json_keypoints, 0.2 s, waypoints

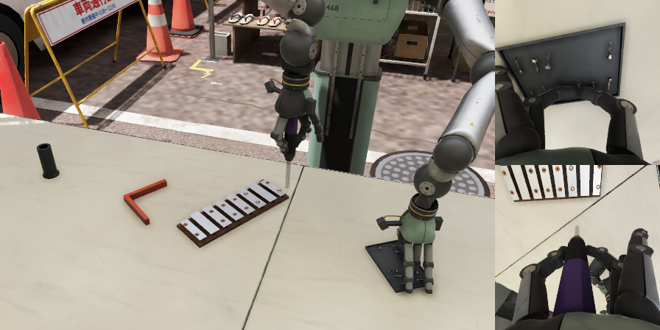R 575 -74 244, 1 0 -100, -85 53 -1, 22, tips 0 -22 144, 23 87 142, 0 18 145, -23 78 145. L 629 229 3, 2 -6 -100, -96 -30 0, 0, tips 0 9 128, 23 -101 131, 0 -6 130, -23 -99 132. Base. Camera 1503 81 808, -80 -23 -56, -28 96 1
{"right": {"points": [573.9, -73.8, 364.4, 593.0, -85.4, 244.7, 557.6, -63.2, 244.1], "thumb": [0.0, -21.7, 144.3], "index": [23.0, 86.7, 141.6], "middle": [0.0, 17.8, 144.8], "ring": [-23.0, 77.7, 145.2]}, "left": {"points": [626.7, 236.1, 122.8, 619.3, 226.0, 3.0, 638.4, 231.9, 3.0], "thumb": [0.0, 9.1, 128.3], "index": [23.0, -100.5, 131.0], "middle": [0.0, -5.5, 129.8], "ring": [-23.0, -99.1, 132.3]}, "base": [0.0, 0.0, 0.000]}

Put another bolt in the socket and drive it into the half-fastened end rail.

{"right": {"points": [573.6, -73.7, 365.0, 586.6, -81.5, 245.1, 563.4, -67.0, 244.8], "thumb": [0.0, 1.4, 134.8], "index": [23.0, 88.7, 139.9], "middle": [0.0, -17.1, 125.8], "ring": [-23.0, 77.6, 145.3]}, "left": {"points": [624.9, 235.8, 144.8, 617.5, 225.7, 25.1, 636.6, 231.6, 25.1], "thumb": [0.0, 4.9, 126.3], "index": [23.0, -91.1, 138.8], "middle": [0.0, 0.6, 127.0], "ring": [-23.0, -92.6, 137.4]}, "base": [0.1, 0.2, 0.001]}
